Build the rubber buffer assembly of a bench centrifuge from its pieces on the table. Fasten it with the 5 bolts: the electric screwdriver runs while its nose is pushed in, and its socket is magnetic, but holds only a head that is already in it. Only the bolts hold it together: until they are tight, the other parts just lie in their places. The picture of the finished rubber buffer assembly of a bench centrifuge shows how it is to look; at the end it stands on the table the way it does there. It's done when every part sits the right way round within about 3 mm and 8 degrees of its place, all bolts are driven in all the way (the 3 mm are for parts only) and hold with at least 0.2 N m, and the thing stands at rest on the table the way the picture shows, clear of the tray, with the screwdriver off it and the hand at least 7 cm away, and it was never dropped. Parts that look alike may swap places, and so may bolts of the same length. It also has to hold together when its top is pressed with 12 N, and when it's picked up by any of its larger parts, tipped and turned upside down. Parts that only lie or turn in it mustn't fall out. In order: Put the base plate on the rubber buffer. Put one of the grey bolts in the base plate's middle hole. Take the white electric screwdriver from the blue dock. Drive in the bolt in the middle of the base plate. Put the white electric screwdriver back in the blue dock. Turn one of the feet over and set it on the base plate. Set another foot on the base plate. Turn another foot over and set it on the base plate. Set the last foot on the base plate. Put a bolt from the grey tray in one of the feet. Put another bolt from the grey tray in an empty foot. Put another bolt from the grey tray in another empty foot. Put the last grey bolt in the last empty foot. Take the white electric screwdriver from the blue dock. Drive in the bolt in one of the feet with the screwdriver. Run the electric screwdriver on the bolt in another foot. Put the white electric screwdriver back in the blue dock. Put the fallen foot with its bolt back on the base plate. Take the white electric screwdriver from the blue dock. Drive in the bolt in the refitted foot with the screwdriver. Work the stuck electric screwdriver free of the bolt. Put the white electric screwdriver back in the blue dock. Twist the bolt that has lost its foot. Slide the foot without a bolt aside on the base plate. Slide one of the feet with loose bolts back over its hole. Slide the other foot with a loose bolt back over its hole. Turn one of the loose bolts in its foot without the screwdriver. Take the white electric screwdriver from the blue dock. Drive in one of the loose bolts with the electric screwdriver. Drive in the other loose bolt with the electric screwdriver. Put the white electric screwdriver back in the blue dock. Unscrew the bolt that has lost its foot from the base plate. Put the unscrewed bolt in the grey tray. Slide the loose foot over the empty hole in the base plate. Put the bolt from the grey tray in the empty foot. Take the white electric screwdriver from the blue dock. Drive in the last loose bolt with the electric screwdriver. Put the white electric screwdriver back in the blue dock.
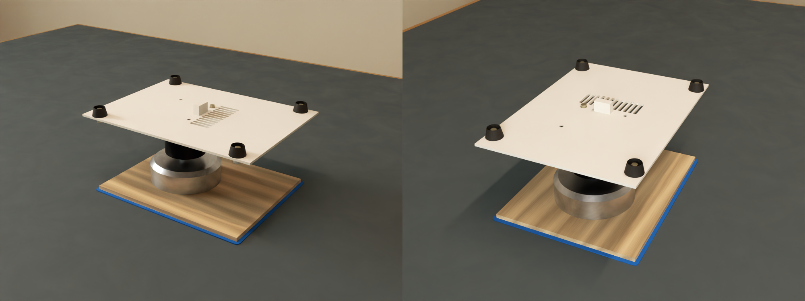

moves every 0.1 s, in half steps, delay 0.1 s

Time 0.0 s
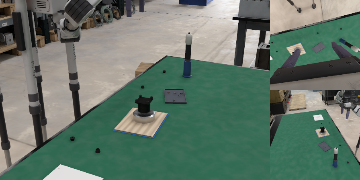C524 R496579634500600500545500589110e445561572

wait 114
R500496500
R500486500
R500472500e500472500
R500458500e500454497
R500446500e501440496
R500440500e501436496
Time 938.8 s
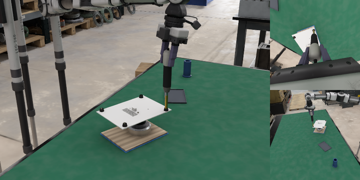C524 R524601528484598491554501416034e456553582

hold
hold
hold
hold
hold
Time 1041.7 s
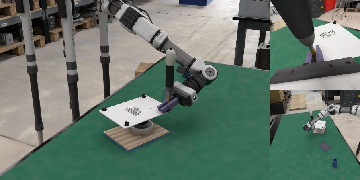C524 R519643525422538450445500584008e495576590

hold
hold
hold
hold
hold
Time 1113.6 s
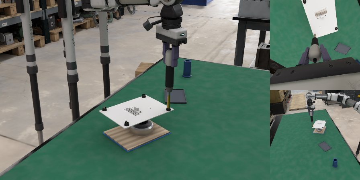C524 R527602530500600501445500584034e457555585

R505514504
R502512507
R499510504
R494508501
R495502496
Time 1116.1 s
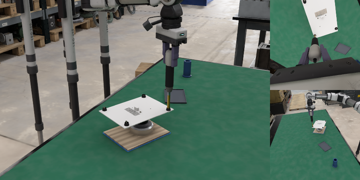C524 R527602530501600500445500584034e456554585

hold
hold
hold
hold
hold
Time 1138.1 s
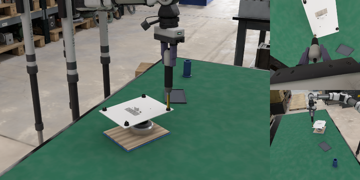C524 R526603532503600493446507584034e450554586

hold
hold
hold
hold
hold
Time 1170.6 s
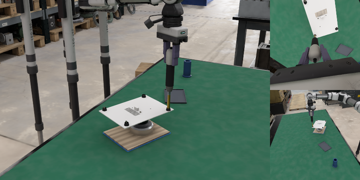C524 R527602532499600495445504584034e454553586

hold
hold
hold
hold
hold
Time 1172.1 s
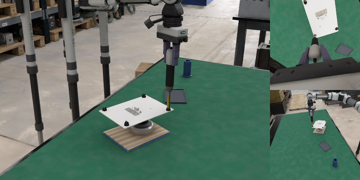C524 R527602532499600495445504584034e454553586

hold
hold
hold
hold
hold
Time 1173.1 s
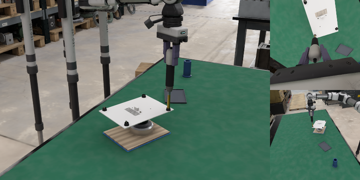C524 R527602532499600495445504584034e454553586

hold
hold
hold
hold
hold
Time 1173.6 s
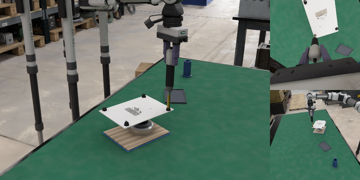C524 R527602532499600495445504584034e454553586

hold
hold
hold
hold
hold
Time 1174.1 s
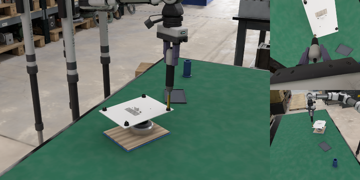C524 R527602532499600495445504584034e454553586

hold
hold
hold
hold
hold
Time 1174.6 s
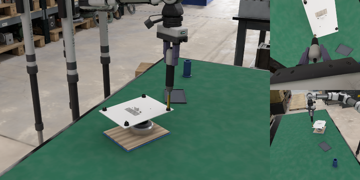C524 R527602532499600495445504584034e454553586

hold
hold
hold
hold
hold
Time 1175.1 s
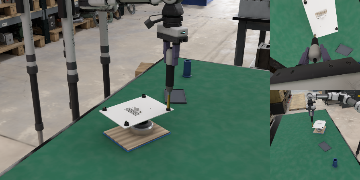C524 R527602532499600495445504584034e454553586

hold
hold
hold
hold
hold
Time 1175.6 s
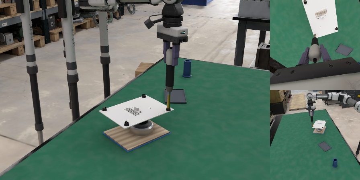C524 R527602532499600495445504584034e454553586

hold
hold
hold
hold
hold
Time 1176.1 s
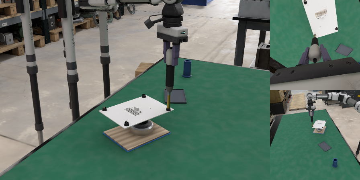C524 R527602532499600495445504584034e454553586

hold
hold
hold
hold
hold
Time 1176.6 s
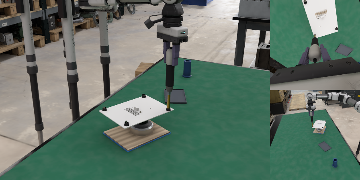C524 R527602532499600495445504584034e454553586

hold
hold
hold
hold
hold
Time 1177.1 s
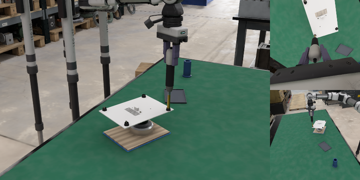C524 R527602532499600495445504584034e454553586

hold
hold
hold
hold
hold
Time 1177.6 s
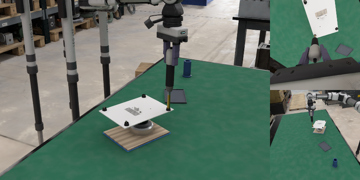C524 R527602532499600495445504584034e454553586

hold
hold
hold
hold
hold
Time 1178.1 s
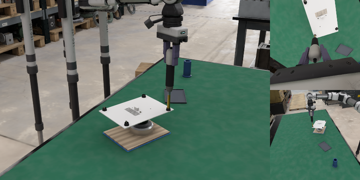C524 R527602532499600495445504584034e454553586

hold
hold
hold
hold
hold
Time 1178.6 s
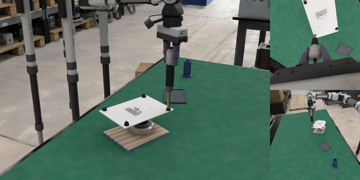C524 R527602532499600495445504584034e454553586

hold
hold
hold
hold
hold
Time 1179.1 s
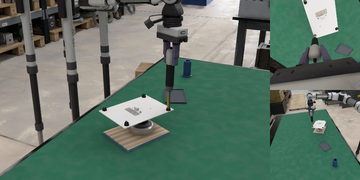C524 R527602532499600495445504584034e454553586

hold
hold
hold
hold
hold
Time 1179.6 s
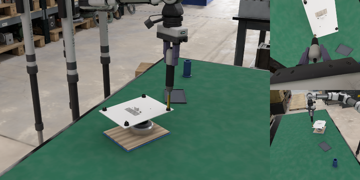C524 R527602532499600495445504584034e454553586

hold
hold
hold
hold
hold
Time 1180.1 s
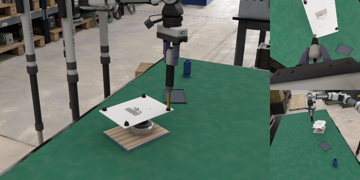C524 R527602532499600495445504584034e454553586

hold
hold
hold
hold
hold
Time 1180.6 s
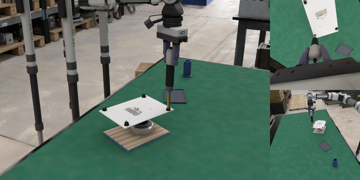C524 R527602532499600495445504584034e454553586

hold
hold
hold
hold
hold
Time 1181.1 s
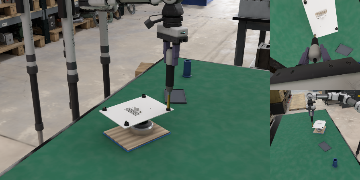C524 R527602532499600495445504584034e454553586

hold
hold
R500502500
R500506500
R500512500
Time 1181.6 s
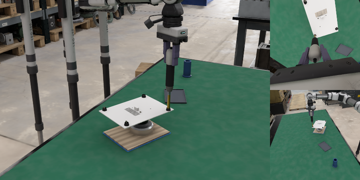C524 R527602532499600495445504584034e454553586

R499518502
R499520504498500499500
R497518508
R496520509497502498500
R496522509
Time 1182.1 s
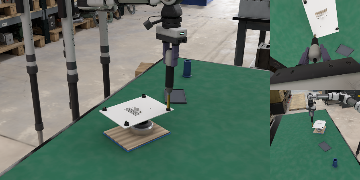C524 R527603533500600493445506584034e452553586

R494524511498500499500
R494526511498500499500
R493526510498500499500
R492526511498500499500
R493526512
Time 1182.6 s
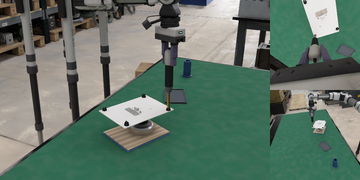C524 R526603534502600491446509584034e449553586

hold
R494524511
hold
hold
hold
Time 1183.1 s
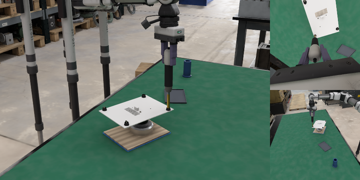C524 R526603534502599490446510583034e448553586

hold
R497526508
hold
hold
hold
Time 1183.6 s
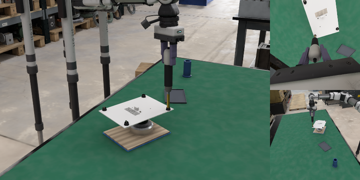C524 R526603534502599490446510583034e448553586

hold
hold
hold
hold
hold
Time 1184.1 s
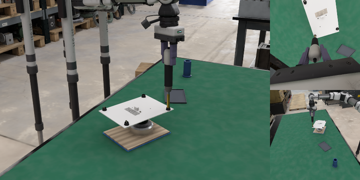C524 R526603534502599490446510583034e448553586

hold
hold
hold
hold
hold
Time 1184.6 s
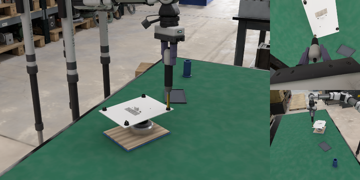C524 R526603534502599490446510583034e448553586

hold
hold
hold
hold
hold
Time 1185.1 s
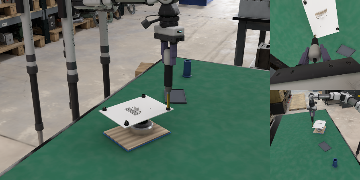C524 R526603534502599490446510583034e448553586

hold
hold
hold
hold
hold
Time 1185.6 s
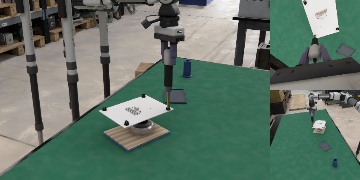C524 R526603534502599490446510583034e448553586

hold
hold
hold
hold
hold
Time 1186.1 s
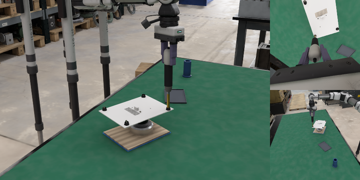C524 R526603534502599489446510583034e448553586

hold
hold
R497526508503500500490
R497526508503500500490
R497526508503500500490
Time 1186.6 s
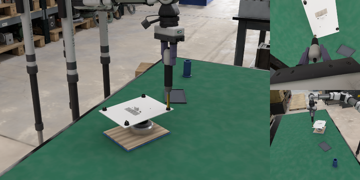C524 R526603534502599490446510584034e448553586

R497526508503500500490
hold
hold
hold
hold
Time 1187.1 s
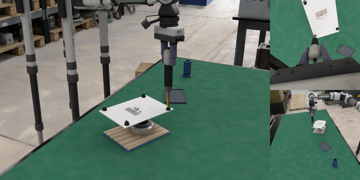C524 R526603534502599490446510584034e448553586

hold
hold
hold
hold
hold
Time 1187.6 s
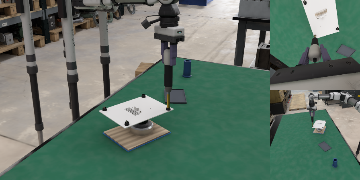C524 R526603534502599490446509584034e448553586

hold
hold
hold
hold
hold
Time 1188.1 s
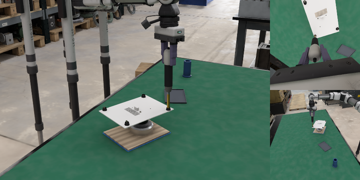C524 R526603534502599490446510584034e448553586

hold
hold
hold
hold
hold
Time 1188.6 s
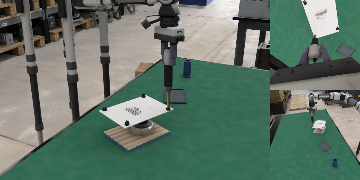C524 R526603534502599490446509584034e448553586

hold
R497524508
R498522503
R500520500504498501500
R501518498506500502500
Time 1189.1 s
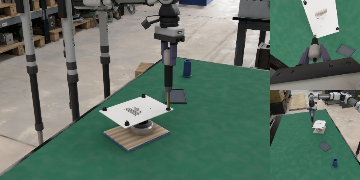C524 R526603534502600491446509584034e449553586

R504516498506500502500
R502512497506500502500
R504508495
R504502495504500501500
R504498495504500501500
